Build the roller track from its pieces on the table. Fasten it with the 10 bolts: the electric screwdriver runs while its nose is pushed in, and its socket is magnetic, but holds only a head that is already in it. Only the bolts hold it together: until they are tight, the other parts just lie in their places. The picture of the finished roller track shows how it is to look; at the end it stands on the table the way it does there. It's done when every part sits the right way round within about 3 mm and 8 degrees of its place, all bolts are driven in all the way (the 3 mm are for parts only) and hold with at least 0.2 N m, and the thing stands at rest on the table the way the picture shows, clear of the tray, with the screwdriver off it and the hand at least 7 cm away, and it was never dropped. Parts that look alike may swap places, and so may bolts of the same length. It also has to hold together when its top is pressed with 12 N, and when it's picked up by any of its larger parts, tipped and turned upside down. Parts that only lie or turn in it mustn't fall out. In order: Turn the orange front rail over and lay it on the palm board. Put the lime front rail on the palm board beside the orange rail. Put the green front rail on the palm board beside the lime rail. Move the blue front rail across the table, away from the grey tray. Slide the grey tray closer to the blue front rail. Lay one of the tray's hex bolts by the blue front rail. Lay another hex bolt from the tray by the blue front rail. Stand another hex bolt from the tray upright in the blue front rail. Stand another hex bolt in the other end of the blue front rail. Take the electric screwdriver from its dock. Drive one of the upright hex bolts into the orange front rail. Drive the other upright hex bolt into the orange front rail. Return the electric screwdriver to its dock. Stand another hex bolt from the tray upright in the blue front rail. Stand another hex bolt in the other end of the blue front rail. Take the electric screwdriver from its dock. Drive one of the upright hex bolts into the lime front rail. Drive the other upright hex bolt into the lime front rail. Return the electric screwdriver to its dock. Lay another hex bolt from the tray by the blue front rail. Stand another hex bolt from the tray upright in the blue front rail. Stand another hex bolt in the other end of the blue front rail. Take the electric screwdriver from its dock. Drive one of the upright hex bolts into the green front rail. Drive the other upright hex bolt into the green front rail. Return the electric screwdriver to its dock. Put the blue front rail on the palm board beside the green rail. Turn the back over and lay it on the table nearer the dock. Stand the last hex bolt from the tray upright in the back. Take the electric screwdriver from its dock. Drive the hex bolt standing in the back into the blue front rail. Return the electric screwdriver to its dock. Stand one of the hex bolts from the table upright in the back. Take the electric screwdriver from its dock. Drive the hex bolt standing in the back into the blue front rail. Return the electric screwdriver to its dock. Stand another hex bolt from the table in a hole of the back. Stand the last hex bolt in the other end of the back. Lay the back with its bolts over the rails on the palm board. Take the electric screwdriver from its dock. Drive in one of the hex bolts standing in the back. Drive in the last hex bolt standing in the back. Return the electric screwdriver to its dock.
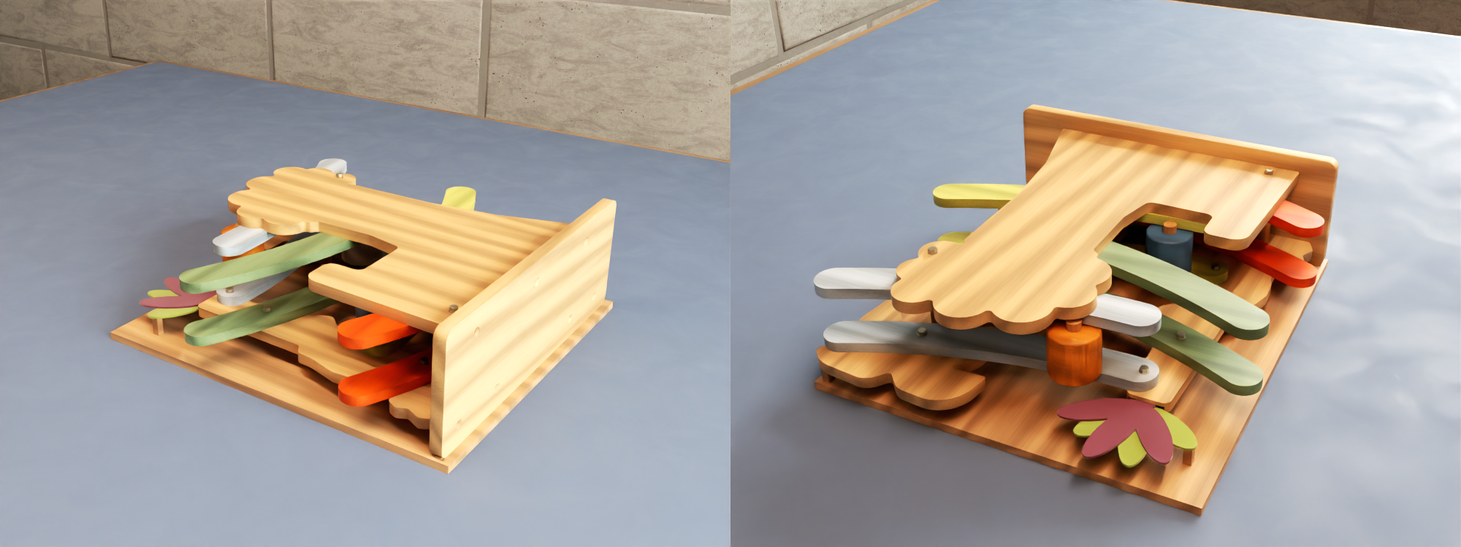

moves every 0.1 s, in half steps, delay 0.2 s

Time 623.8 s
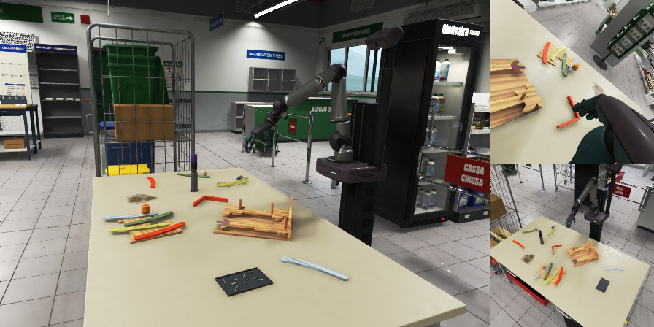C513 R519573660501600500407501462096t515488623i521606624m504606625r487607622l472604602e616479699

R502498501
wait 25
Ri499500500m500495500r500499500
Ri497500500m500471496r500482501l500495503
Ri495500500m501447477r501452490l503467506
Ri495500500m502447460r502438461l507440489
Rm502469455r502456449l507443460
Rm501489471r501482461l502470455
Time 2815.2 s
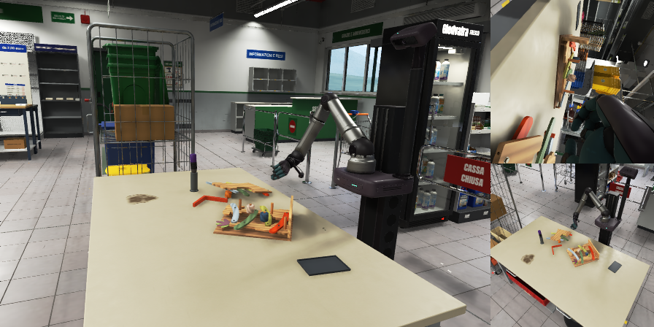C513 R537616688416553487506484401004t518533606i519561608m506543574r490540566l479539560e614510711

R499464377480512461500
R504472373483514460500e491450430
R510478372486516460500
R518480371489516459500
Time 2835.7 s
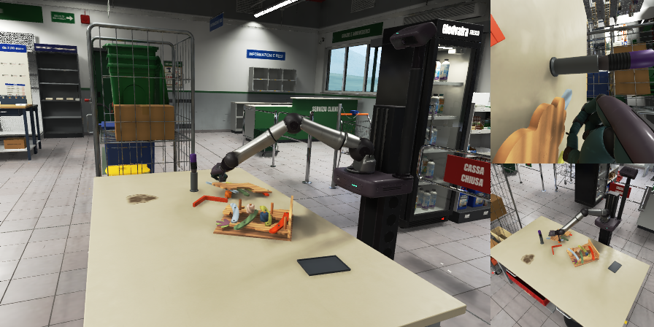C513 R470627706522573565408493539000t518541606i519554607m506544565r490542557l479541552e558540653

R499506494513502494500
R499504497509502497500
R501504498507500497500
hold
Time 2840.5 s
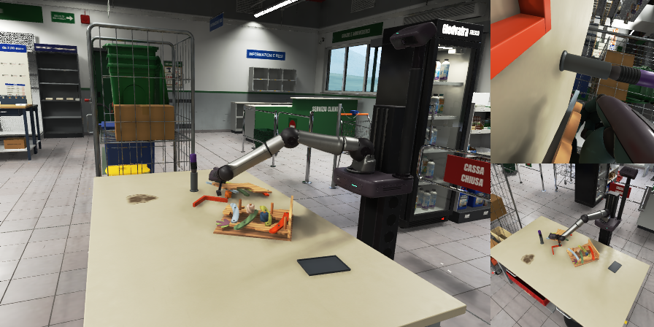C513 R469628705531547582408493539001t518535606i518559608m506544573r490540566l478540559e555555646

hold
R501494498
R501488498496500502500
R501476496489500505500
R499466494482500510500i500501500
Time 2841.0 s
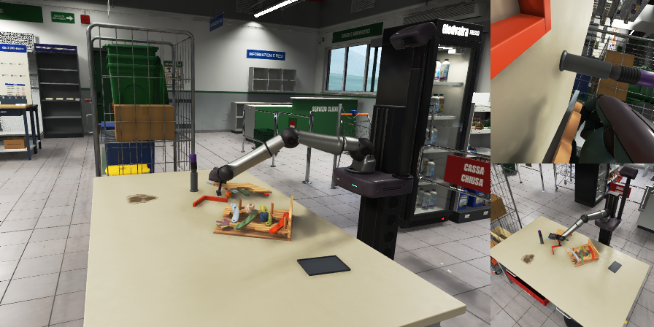C513 R469628705531547582408493539004t518533606i518560608m506544574r490540566l478539559e555555646

R498460492473500511500
R498462492470500514500
R500468493472500510500
R501478496480500508500
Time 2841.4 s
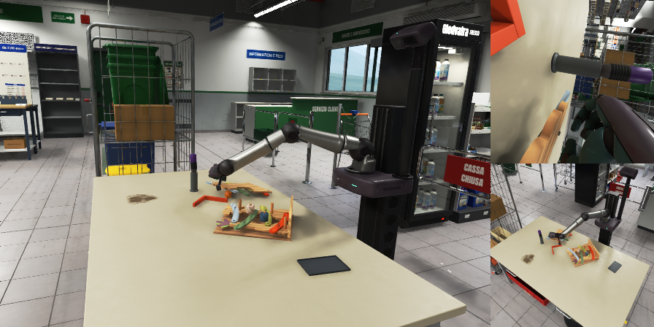C513 R469623704529556578408493539004t518533606i518561608m506544574r490540566l478539559e556548648

hold
R501494498
hold
hold
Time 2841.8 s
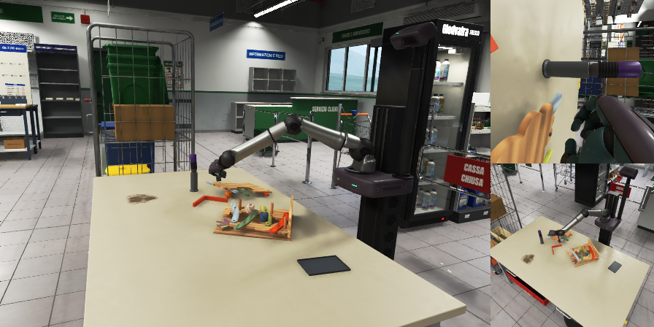C513 R468620703526567570409493540004t518533606i518561608m506544574r490540566l478539559e558540651

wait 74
B500499500
B500490500
B500475500
B500459501
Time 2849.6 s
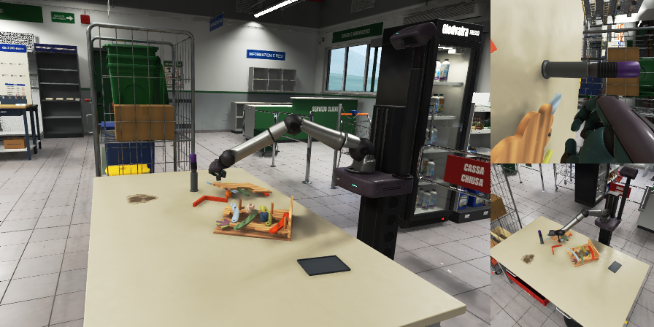C513 R468620703526567570409493540004t518533606i518561608m506544574r490540566l478539559e558540652

B500448501
B500443500
B500446500
B500455501
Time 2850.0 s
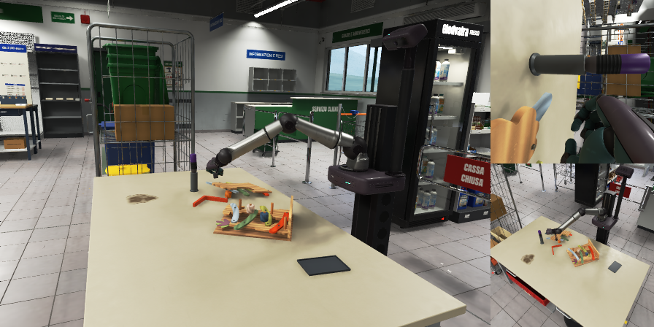C513 R461620719525567570409493540004t518533606i518561608m506544574r490540566l478539559e550540671

B500468501
B500485500
hold
hold
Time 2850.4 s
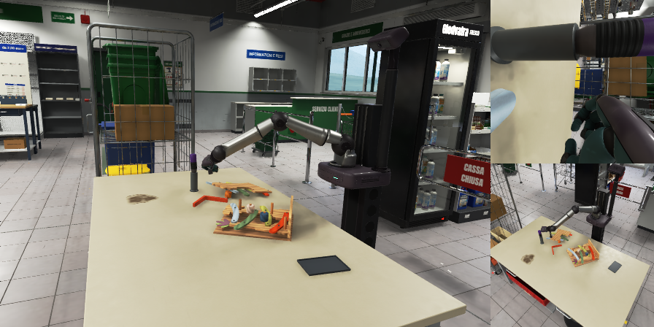C513 R454620736525567569409493540004t518533606i518561608m506544574r490540566l478539559e544540684

hold
hold
hold
hold
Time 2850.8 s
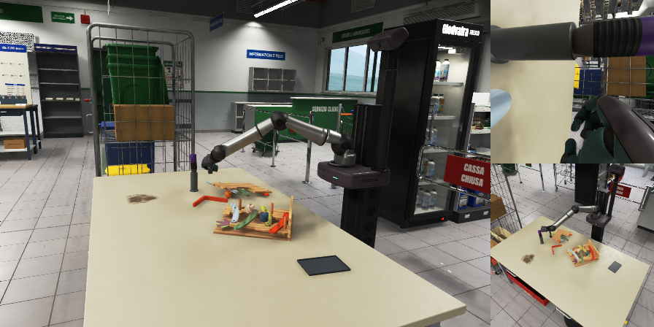C513 R455620735525567570409493540004t518533606i518561608m506544574r490540566l478539559e545540683

hold
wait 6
Rt500498503i499502504m500500502
Rt500490511i499513513m499502515
Rt500476518i500530518m498514536
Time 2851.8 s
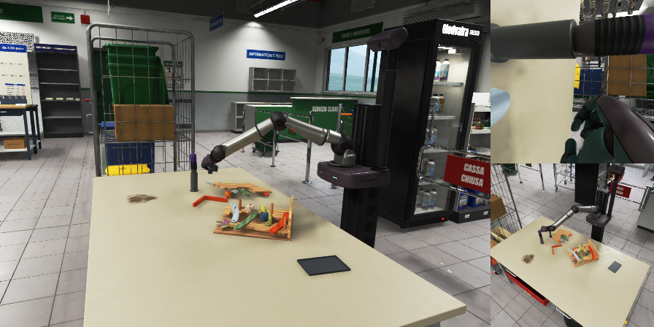C513 R455620735525567570409493540004t518533606i518561608m506544574r490540566l478539559e545540683

Rt499464514i504535512m499545546
Rt499469507i505529503m501559534
Rt498479500i505515498m502542514
Rt498490498m501523501
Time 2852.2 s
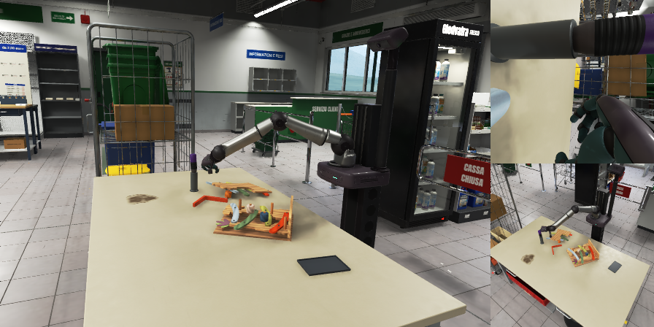C513 R455620735525567570409493540065t517503625i519595626m504570620r490540566l478539559e545540683

Rm500509499
hold
Ri501501500
hold
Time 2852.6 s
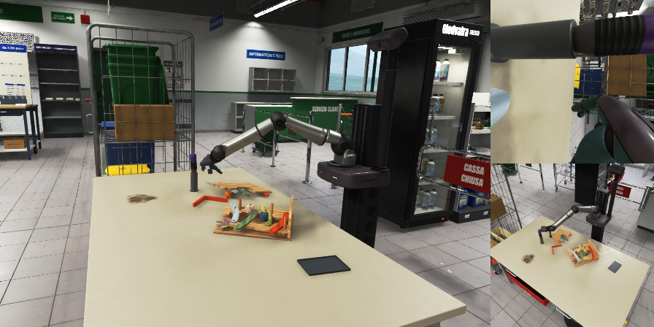C513 R455620735525567570409493540096t515489623i523605624m506604625r490540566l478539559e545540683

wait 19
R506494499500496500500
R507490497497492501500
R513484494496484499500
R517482492493476500500
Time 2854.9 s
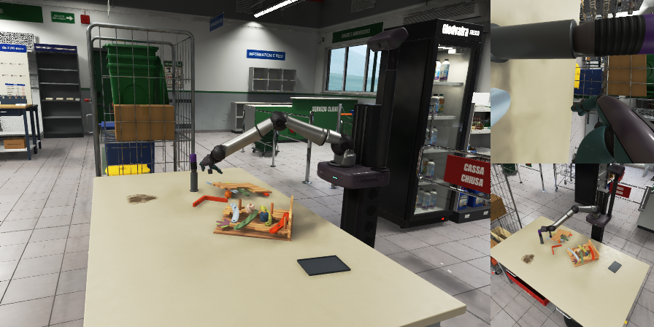C513 R455619735525567570408493539096t515488623i524605625m506607625r490540566l478539559e545539683

R524480489490468501500
R528478490487460498500
R530480486485456497500
R530482486485456497500
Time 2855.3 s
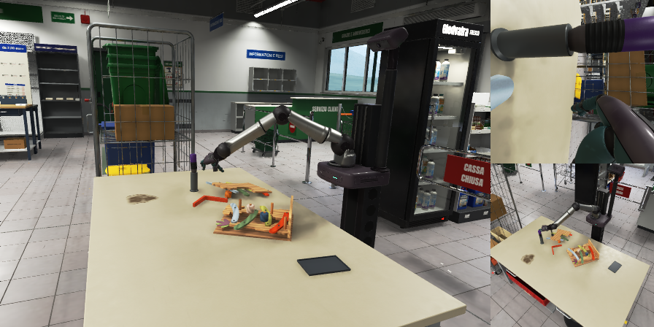C513 R457617733514570570403494525096t515488623i524605625m506607625r490540566l478539559e550527684

R532486485485456497500
R532486485486456496500
R533488486484456495500
R533490486486456493500
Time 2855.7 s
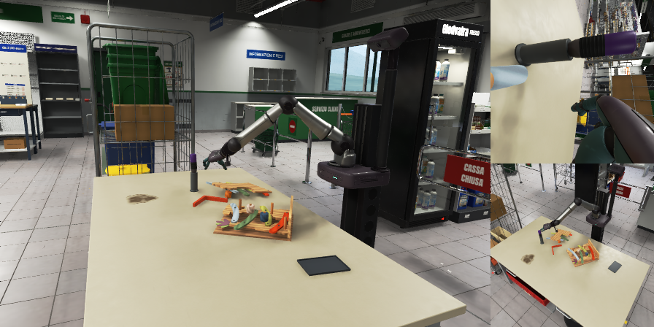C513 R461614731497576565400497499096t515488623i524605625m506607625r490540566l478539559e558516686

R535492487486456493500e539462561
R537494484486456493500
R537496484484456492500
R534494484487456491500
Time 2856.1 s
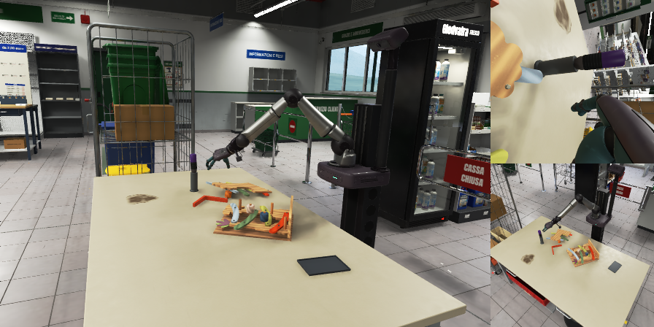C513 R466613728484581556404500473096t515488623i524605625m506607625r490540566l478539559e564509695

R532494485487456491500
R530494486488456490500e526494548
R532496488488456490500
R530498486488454490500e511500524
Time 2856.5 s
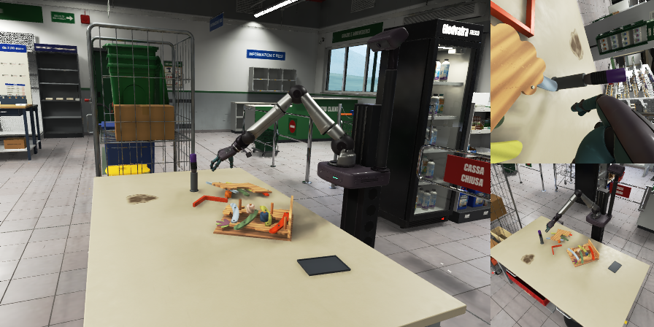C513 R471612725475586544414502449096t515488623i524605625m506607625r490540566l478539559e571506709

R530500486488454490500
R528502487489454488500
R528504487492456487500
R528506487492456487500
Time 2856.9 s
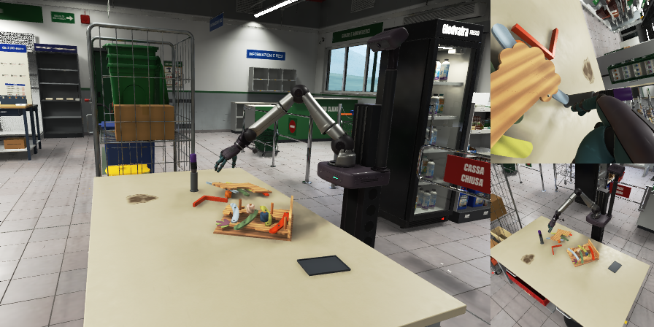C513 R476612722471590533429502430096t515488623i524605625m506607625r490540566l478539559e573506712

R528508487492456487500
R528508487493456486500
R525508483494454487500
R524508482495454485500
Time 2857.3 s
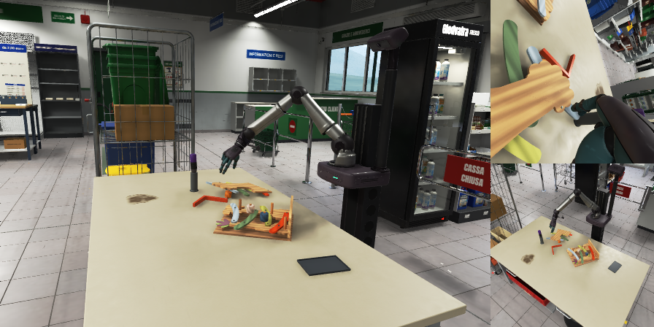C513 R480614719471594518453503412096t515488623i524605625m506607625r490540566l478539559e571509716

R522510481497454486500
R521512483497454486500
R519514482499454487500
R519516482499454487500
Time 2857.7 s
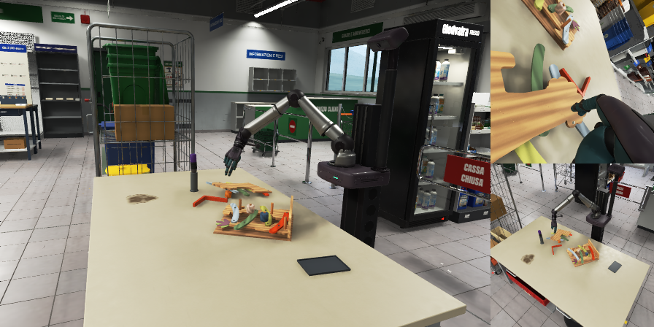C513 R484616715475596509480503402096t515488623i524605625m506607625r490540566l478539559e567514718

R521516483500456488500
R522516485500456488500
R522518485503454488500
R520520484503454488500
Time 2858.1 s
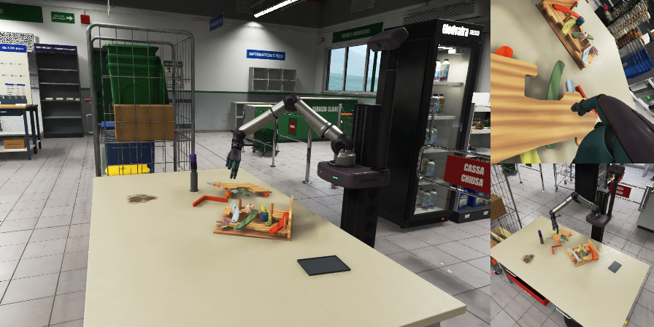C513 R488619712481598502507503400096t515488623i524605625m506607625r490540566l478539559e563520718

R517520485505454489500
R516520487507454490500
R514522485507454490500
R513526484507456493500
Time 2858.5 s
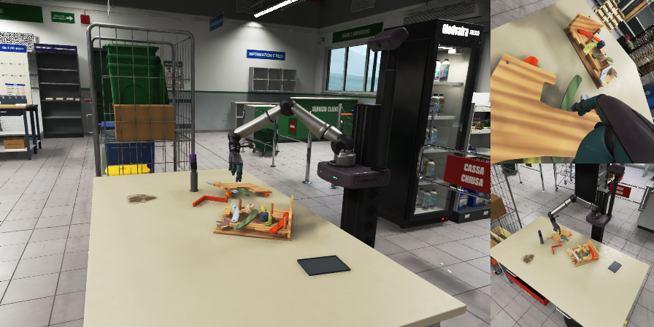C513 R491622710487599499534504406096t515488623i524605625m506607625r490540566l478539559e557526715

R512530486506462494500
R512530489506468494500
R513524492505478496500
R510518492
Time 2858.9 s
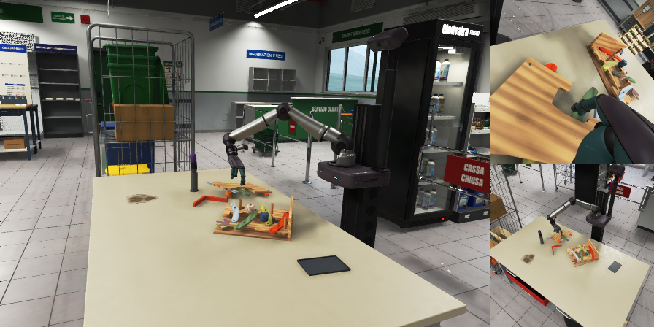C513 R493627707491600501557505418096t515488623i524605625m506607625r490540566l478539559e553532712

hold
R504504498500498500500
hold
hold
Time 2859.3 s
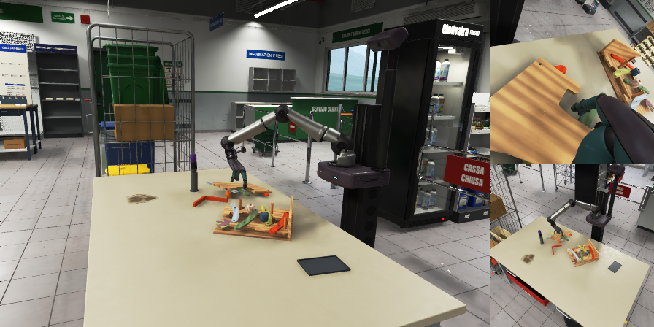C513 R494630706493600502563506423096t515488623i524605625m506607625r490540566l478539559e552533711

hold
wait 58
R502504501
R502510501
R502518501
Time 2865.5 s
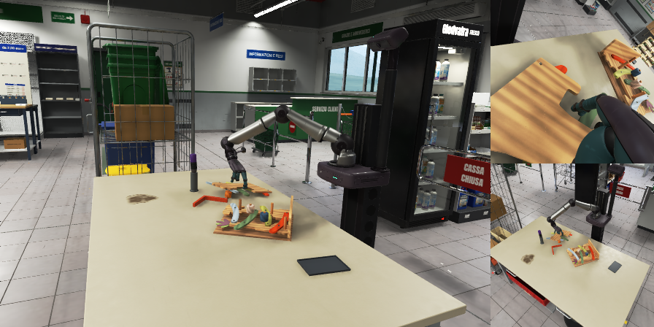C513 R494631706493600501564506423096t515488623i524605625m506607625r490540566l478539559e552533711

R502522501e492514495
R502520501
R502514501
hold
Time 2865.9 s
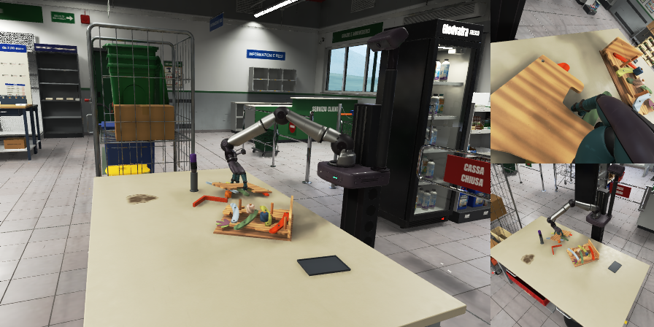C513 R494634707493600501564506423096t515488623i524605625m506607625r490540566l478539559e551535711

R503502499
Rt500506501i500496500m500496500
Rt500510501i500495500m500495500
Rt500509501i500496500m500495500
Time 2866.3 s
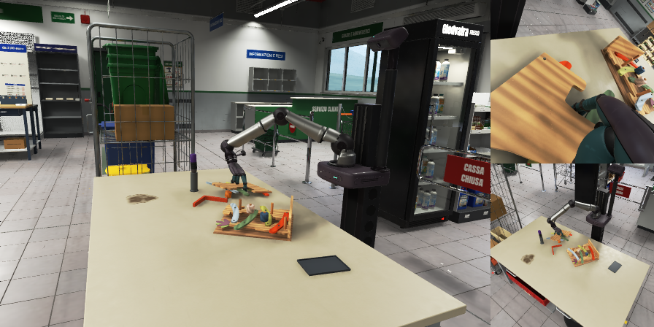C513 R494635707493600501564506423096t515490623i524603625m506606625r490540566l478539559e551536710

Rt500502501i500504499m500495500
Rm500495500
Rm500495500
Rt500501500m500495500
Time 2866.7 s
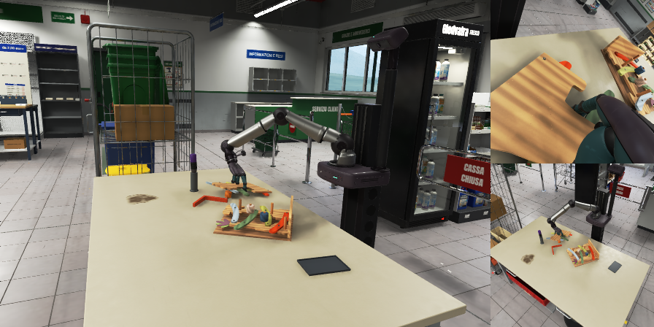C513 R494635707493600502563506423092t515494624i524602625m506599625r490540566l478539559e551536710

Rm500495500
Rm500495500
Rm500495500
Rm500495500
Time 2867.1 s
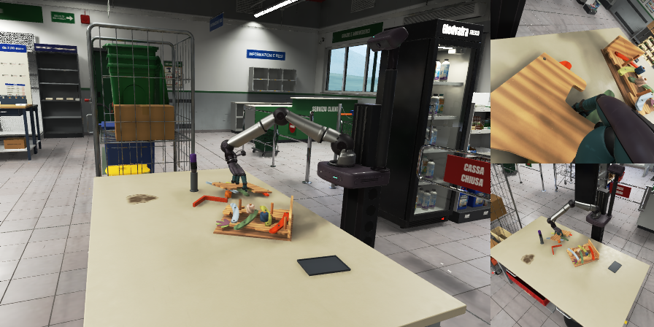C513 R494635707493600502564506423090t515494624i524604625m506593625r490540566l478539559e551536710

Rm501495500
R503496499m501495500
Rm500495500
Rt500509502i500497501m500498500
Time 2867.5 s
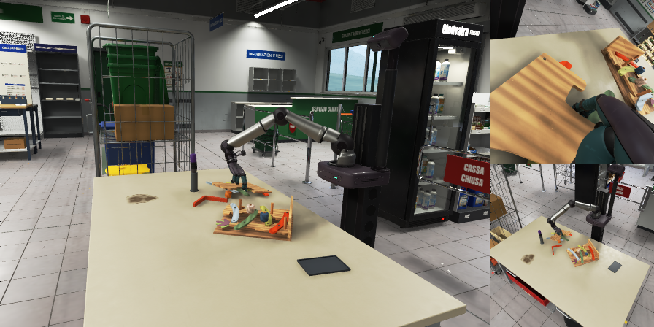C513 R494635707493600501564506423087t515494624i524604625m506587625r490540566l478539559e551536710

Rt500517502i500493502m500495499r500500497l501500498
Rt501525502i499490503m500491499
Rt501521501r500500497l501500497
Ri500492502m499488498r500500497
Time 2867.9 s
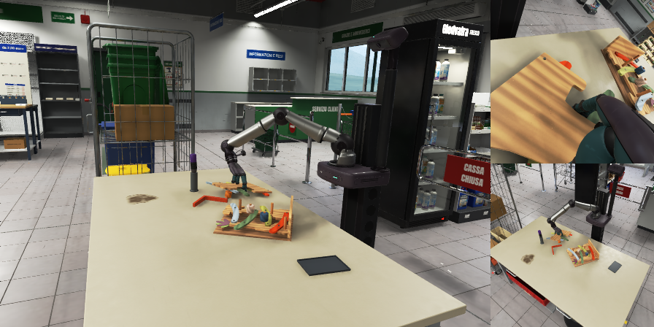C513 R494635707493600502564506423081t515498625i524601626m506588625r490540564l479540557e551536710

Rr500500497l500500498
R502496501r500500497l500500498
R502494501t500520501r500500497l500500498
R502488501l500501498
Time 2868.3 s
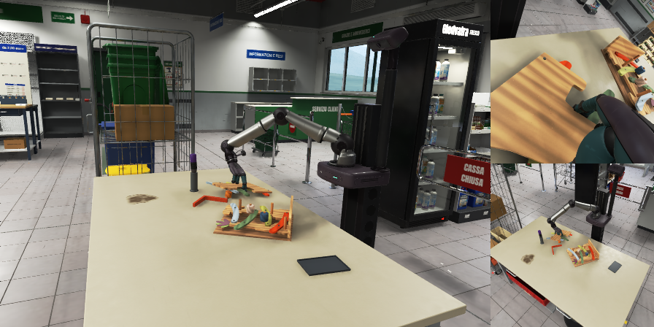C513 R494635707493600502564506423080t515498625i523600626m506587625r490540560l479540555e551536710

R502480501r500501497l500501498
R502474501m500490499l500501498
R502472501
R503476499r499501499l500501499
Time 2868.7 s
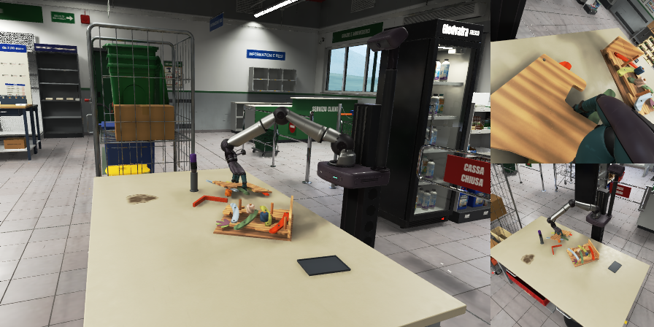C513 R494633707493600502564506423080t515498625i524600626m506586625r490541557l479541552e551535710

R501480498
Rr499501499
Rr500502499
hold
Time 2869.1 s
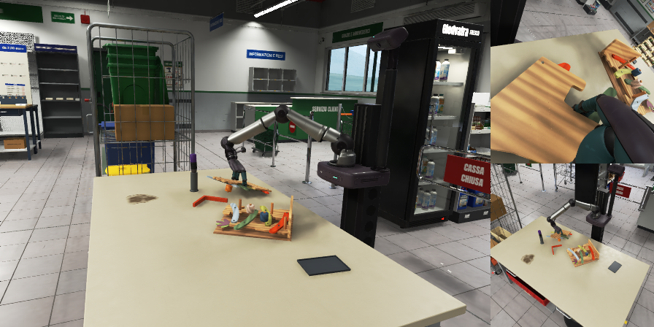C513 R494630707493600502564506423079t515498625i524600626m506586625r490542556l478542551e552533710

R503496499
hold
hold
hold
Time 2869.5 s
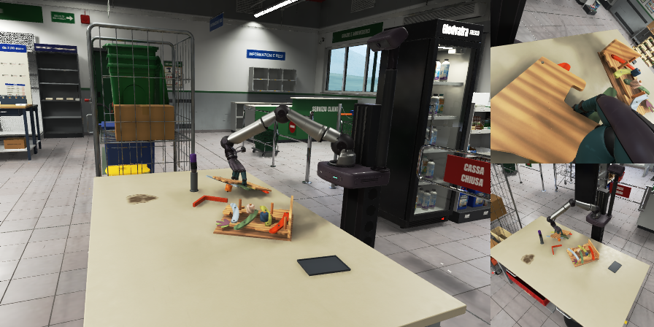C513 R494630707493600502564506423079t515498625i524600626m506586625r490543556l478542551e552533710

Ri499493502
hold
hold
Rt501519501
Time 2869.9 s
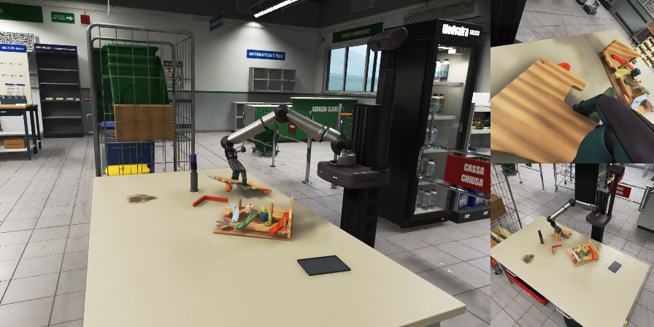C513 R494630707493600502564506423079t515499625i524600626m506586625r490543556l478542551e552533710

hold
hold
hold
hold
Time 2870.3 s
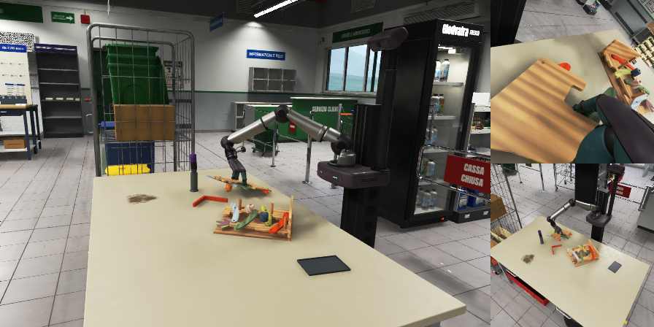C513 R494630707493600502564506423079t515499625i523600626m506586625r490543556l478542551e552533710

hold
hold
hold
hold
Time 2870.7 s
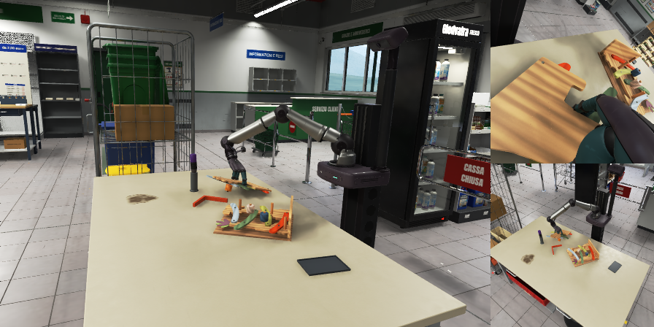C513 R494630707493600502564506423079t515499625i523600626m506586625r490543556l478542551e552533710

hold
hold
hold
hold
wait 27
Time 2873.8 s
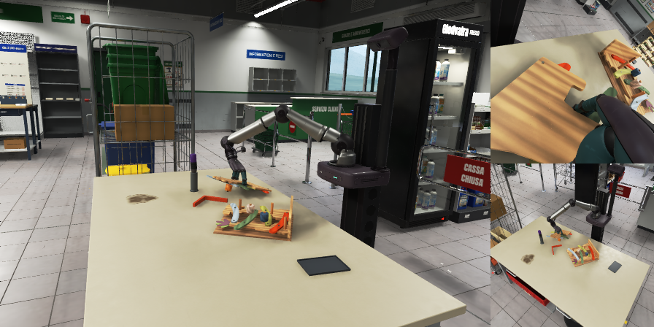C513 R494630707493600502564506423079t515499625i523600626m506586625r490543556l478542551e552533710

hold
hold
hold
hold
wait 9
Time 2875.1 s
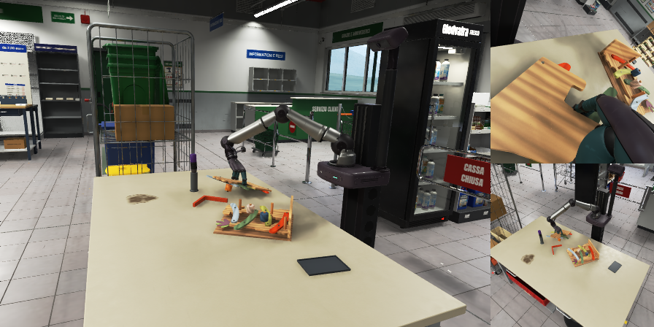C513 R494630707493600502564506423079t515499625i523600626m506586625r490543556l478542551e552533710

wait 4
R502494497t501518501
R503490495
R504484491500502500500
R503480488
R504476483498504499500
R507476478499506497500
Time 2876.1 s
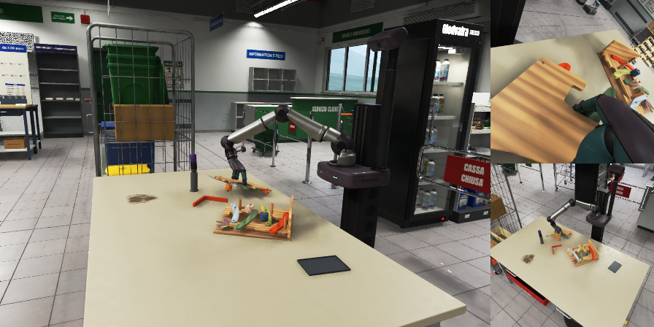C513 R494628706493600502563506423079t515499625i523600626m506586625r490543556l478542551e552531710

R509476475499506497500m500492500
R510478473499508497500t500518501
R510482473
R508482474498508499500m500491499
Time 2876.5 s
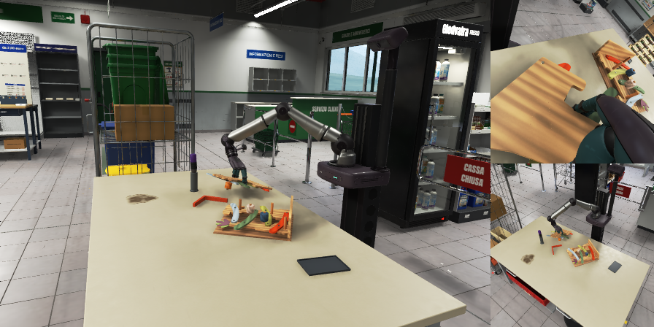C513 R495625703494600502561505421079t515499625i523600626m506586625r490543556l478542551e554528708

R507484476498508499500
R505484474499508497500
R505484474499506497500
R507484471499506497500
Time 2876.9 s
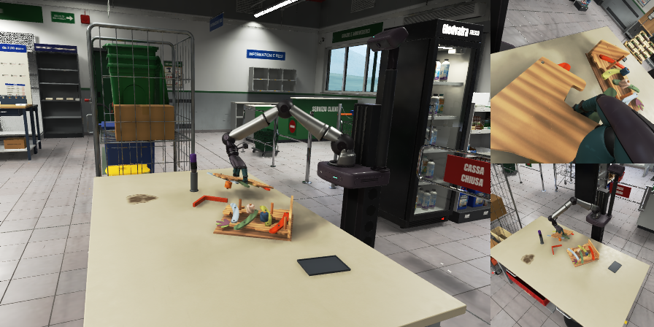C513 R496623698495600502557504418079t515499625i523600626m506586626r490543556l478542551e555525707

R507484471498506499500
R507484471498508499500
R507484471499508497500
R507482471499508497500t501518501
